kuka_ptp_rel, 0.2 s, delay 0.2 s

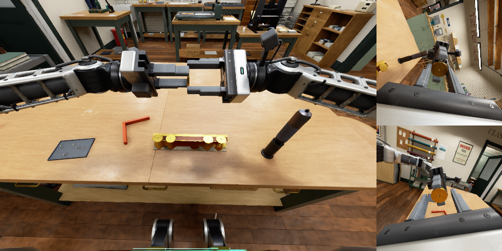R joints 79 55 -82 115 -9 31 -116, 400 -10 330, 0 100 0, 87 0 50, 56. L joints 87 55 -91 114 1 31 -35, 399 9 329, -1 -100 0, -50 0 87, 38. Torso joints 361. Base. Head 0 48. Camera 119 0 473, 67 0 -74, 0 -100 0

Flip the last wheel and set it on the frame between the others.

R: PTP_REL {A1 -0.03, A2 2.95, A3 0.51, A4 -0.06, A5 -0.08, A6 3.00, A7 0.44}
L: PTP_REL {A1 -0.03, A2 0.54, A3 0.04, A4 0.03, A5 -0.06, A6 0.51, A7 0.03}
L: GRIP(0.9)
